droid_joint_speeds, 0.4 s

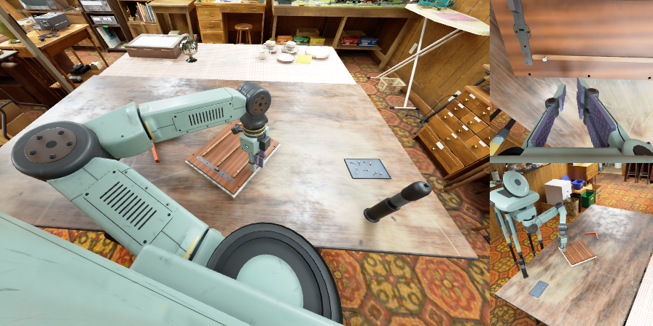R joints -85 104 84 128 69 85 -115, 565 97 828, -6 -10 -99, 95 -31 -3, 19. Torso joints 579. Base. Head 19 53. Camera 226 24 1300, 56 19 -80, 32 -95 0

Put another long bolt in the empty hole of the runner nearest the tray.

[0.60, 0.10, 0.08, -0.08, 0.04, -0.13, -0.55, 0.84, -0.001, 0.000, 0.000, 0.000, 0.00, 0.00]
